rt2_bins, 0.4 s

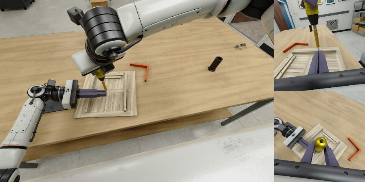R 482 65 232, 55 26 -80, 43 -90 0, 32. L 478 78 79, -1 -96 -27, -100 0 0, 2. Base. Head -12 55. Camera 141 -16 540, 56 -12 -82, -21 -98 0

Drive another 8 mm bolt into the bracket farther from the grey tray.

0 128 127 133 128 128 54 255 128 128 128 128 128 128 255 128 128 128 128 128
